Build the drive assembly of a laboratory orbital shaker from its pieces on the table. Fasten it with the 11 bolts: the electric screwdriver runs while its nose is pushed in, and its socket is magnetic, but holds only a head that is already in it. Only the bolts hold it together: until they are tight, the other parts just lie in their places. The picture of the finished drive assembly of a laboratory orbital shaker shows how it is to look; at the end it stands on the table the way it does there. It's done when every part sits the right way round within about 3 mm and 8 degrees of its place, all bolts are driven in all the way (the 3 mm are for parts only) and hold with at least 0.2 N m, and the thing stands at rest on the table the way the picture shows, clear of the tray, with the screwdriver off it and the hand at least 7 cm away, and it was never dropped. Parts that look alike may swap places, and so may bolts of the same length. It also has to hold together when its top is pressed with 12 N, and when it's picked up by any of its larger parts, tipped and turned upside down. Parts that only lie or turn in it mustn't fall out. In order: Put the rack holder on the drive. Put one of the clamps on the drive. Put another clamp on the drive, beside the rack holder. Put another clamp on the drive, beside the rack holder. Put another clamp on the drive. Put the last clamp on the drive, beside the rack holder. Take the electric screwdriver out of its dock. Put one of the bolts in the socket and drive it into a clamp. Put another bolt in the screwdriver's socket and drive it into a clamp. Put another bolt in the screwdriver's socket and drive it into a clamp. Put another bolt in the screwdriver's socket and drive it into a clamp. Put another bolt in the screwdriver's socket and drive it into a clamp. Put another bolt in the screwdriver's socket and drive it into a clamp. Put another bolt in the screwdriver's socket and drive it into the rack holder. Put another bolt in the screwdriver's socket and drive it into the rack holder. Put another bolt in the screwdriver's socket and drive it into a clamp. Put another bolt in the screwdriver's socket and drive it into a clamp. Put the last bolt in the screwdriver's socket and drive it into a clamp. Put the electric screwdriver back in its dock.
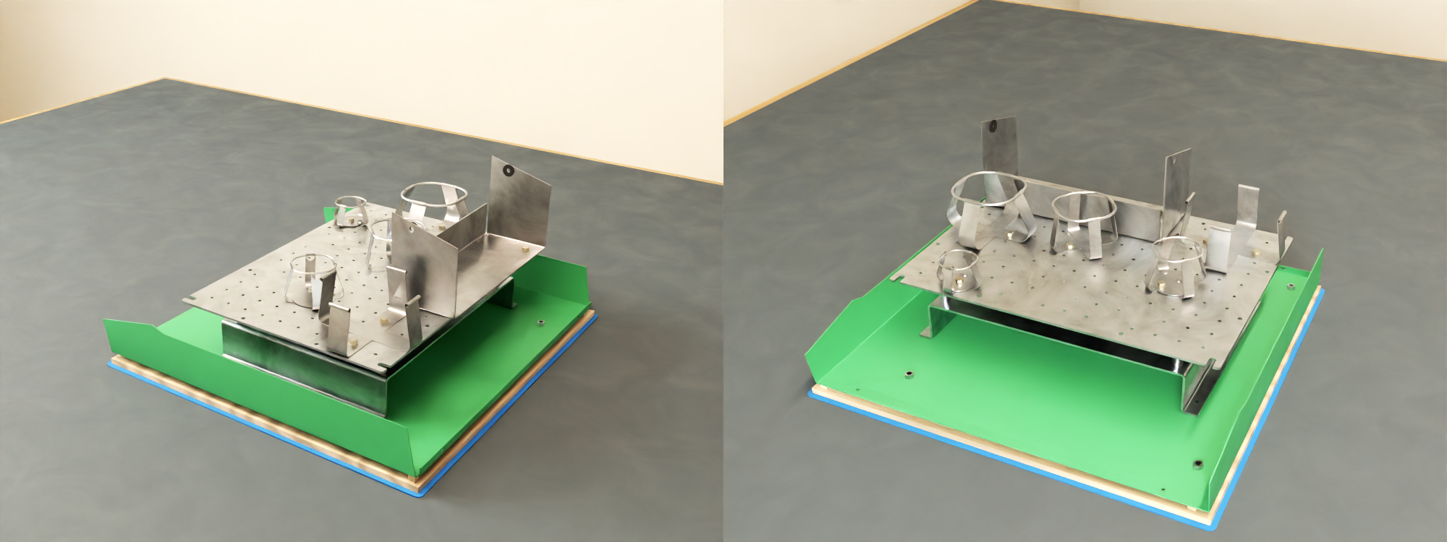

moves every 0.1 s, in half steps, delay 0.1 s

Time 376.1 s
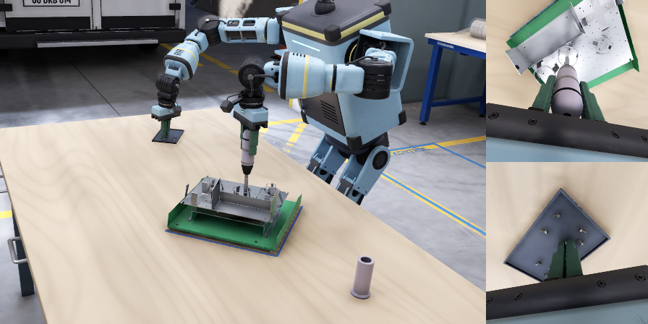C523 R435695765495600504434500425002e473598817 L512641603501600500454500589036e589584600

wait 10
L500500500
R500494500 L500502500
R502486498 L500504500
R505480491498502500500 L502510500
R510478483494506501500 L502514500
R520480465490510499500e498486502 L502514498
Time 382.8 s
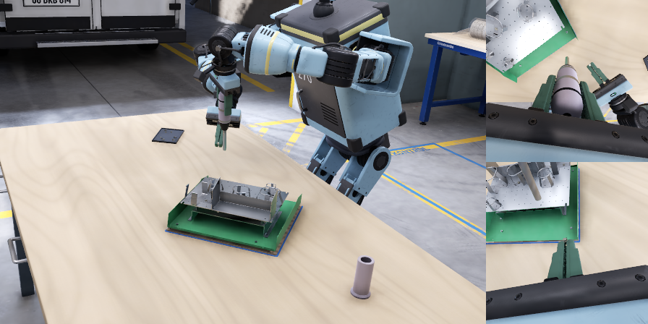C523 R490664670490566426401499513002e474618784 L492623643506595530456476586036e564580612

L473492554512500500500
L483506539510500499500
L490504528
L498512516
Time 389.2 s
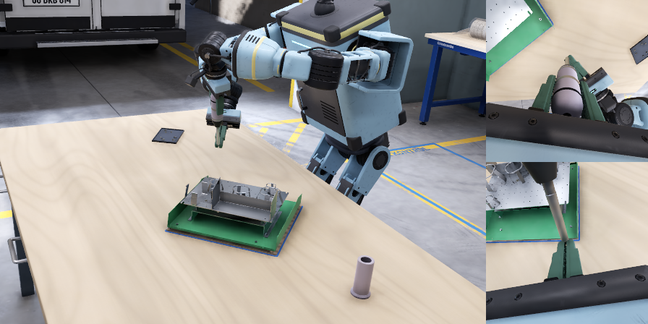C523 R490664670490567426401498513002e474617784 L488628656506593537456469584036e559583615

hold
hold
L500502502
L500498500
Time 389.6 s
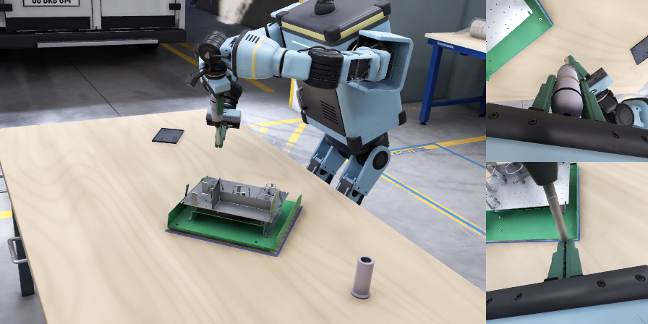C523 R490664671490567426401499513002e474617784 L488629656506593537456470585036e559583615

L500496500
L500496498
hold
hold
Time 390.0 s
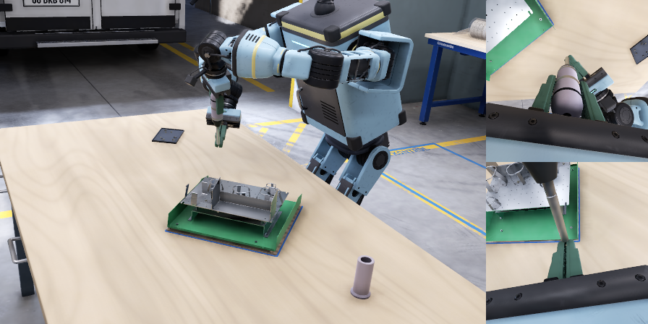C523 R490664670490566426401499513002e474617784 L488628656507593537456469584036e559583615

hold
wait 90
R500500500500500500515
R500500500500500500510
hold
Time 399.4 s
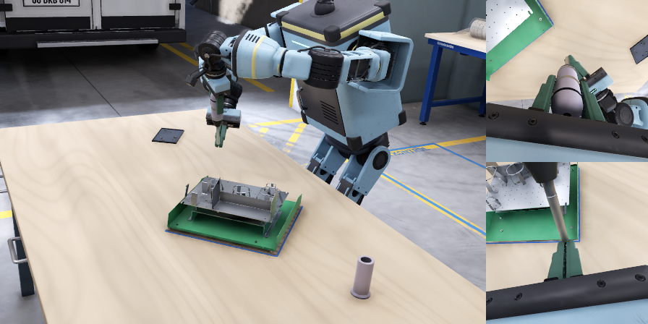C523 R490664670490566426401499513013e474617784 L488628656506593537456469584036e559583615

hold
hold
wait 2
R501498504 L500492498
R501494508500500500497 L499486496
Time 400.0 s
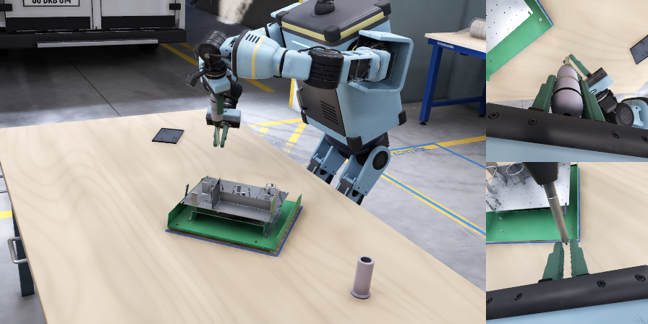C523 R490664671490566426401499513012e474617785 L488628656506593537456469584036e559583615

R500488518500500500506 L503480490498500500500
R498484529502500500500 L506480481
R491490538506500499500 L510486466494500501500
R484502545510502499500 L516496452490498501500
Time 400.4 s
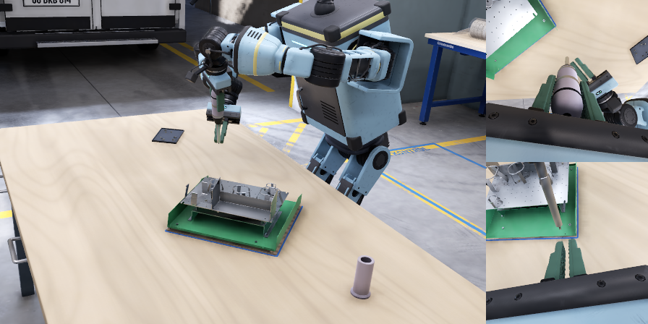C523 R490661676490568427401498513008e473615789 L489625651506594535456471585036e560581614

R472514560514502496500 L525502430488498502500
R462520576518504496500e491468556 L531504413484498502500e543492472
R455522587522504495500 L536504404482498502500
R454524593524504495500 L538504402480500503500
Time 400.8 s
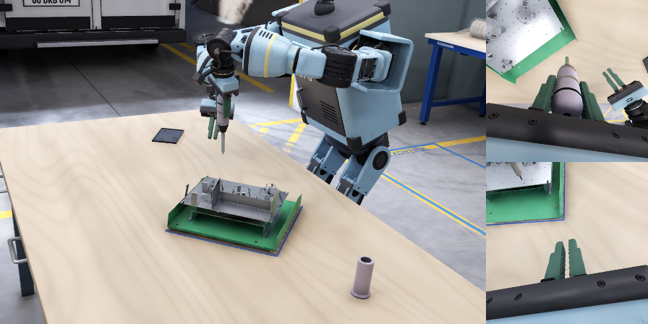C523 R482665692490577436401500515008e472609801 L495626634504597524455480587036e569580609

R454526597524504495500 L537504400480500501500e545492478
R456528597524504495500e506470558 L537506400480498501500
R459526600526504495500 L536504408482498502500
R457520603524504495500 L532504419484498502500
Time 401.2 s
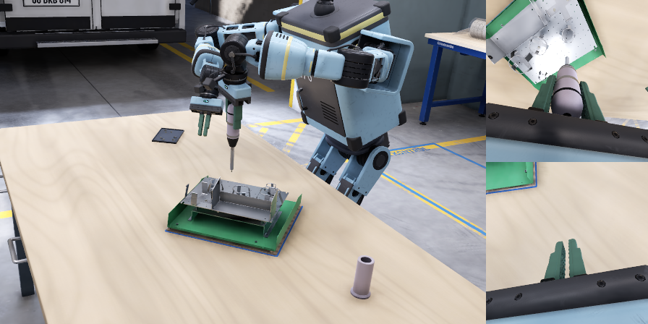C523 R472670713491587451402500518008e473603814 L503627613502600509455493589036e579579604

R457522603525506493500 L524512436486498500500
R454520597524506495500e512480545 L516514453490498499500
R452520597524504495500 L510526468494500501500
R453520599524504495500 L506538483496500501500
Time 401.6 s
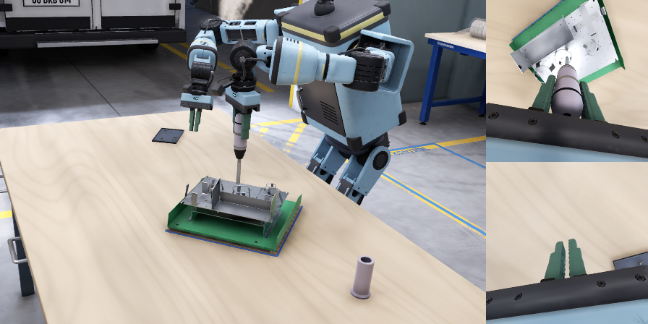C523 R463675735494594467402501522008e476599825 L507631602502600502454499589036e583581602

R455520599524504495500 L503534494
R453524599526504495500e512490527 L500526498e500504500
R450524595526506495500 L498514500
R448520594524506495500
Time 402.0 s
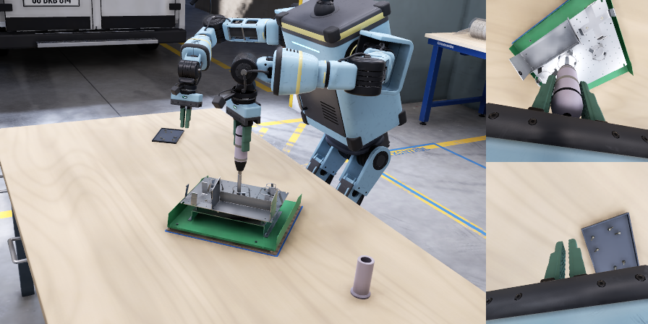C523 R452680756497599485403501526008e479598832 L507638601502600501454500589036e583583602

R452520595524504495500
R456516595522504495500
R465514583520504495500e505494507
R472514566516502498500
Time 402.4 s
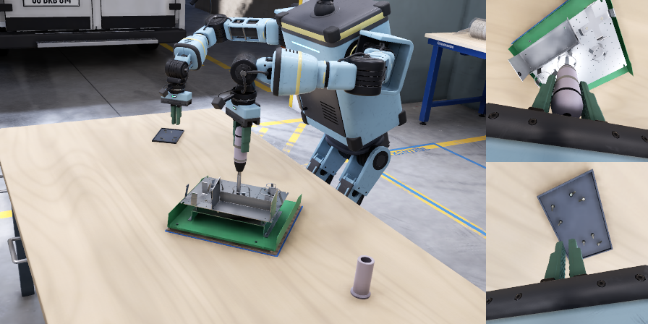C523 R443684776501600501404501529008e481598835 L507638601502600501454500589036e583583602

R481520541510502499500
R491532523506502499500
R495528509
R498522502502500500500
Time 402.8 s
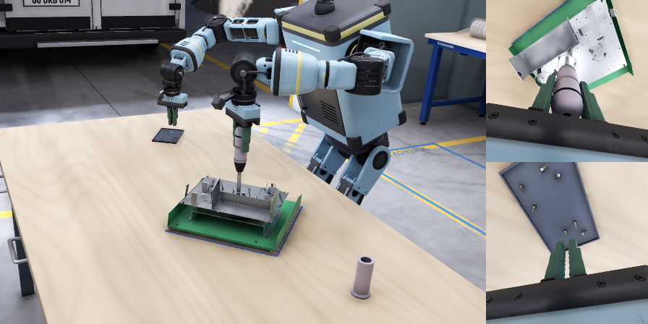C523 R440689782502600506405500530008e481599834 L507638601502600501454500589036e583582602

R500514500
hold
hold
hold
hold
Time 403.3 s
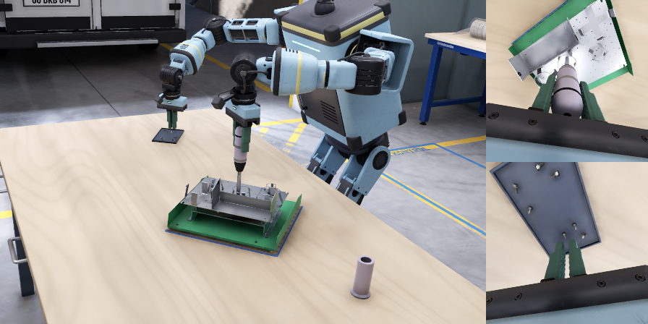C523 R440691782502600506404500530008e480600833 L507638601502600501454500589036e583582602

hold
hold
hold
hold
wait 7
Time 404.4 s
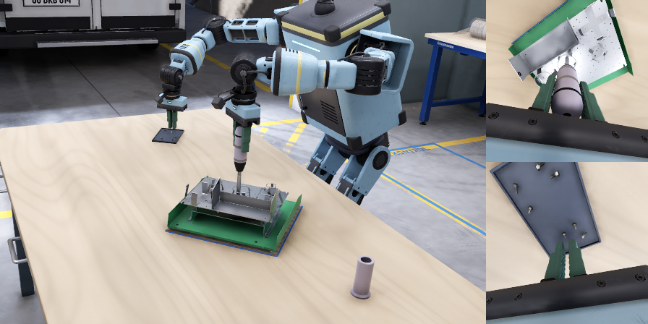C523 R440691782502600506405500530008e480600833 L507638601502600501454500589036e583582602

hold
hold
hold
hold
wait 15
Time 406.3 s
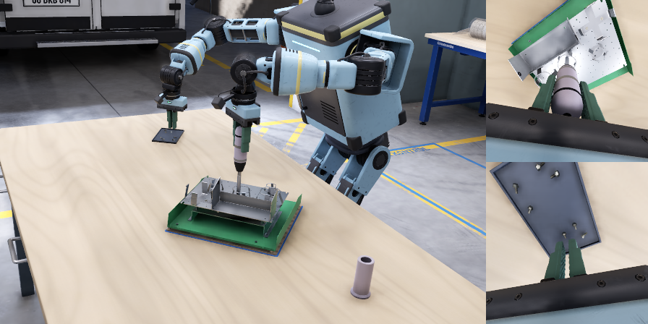C523 R440691782502600506404500530008e480600833 L507638601502600501454500589036e583582602

hold
hold
hold
hold
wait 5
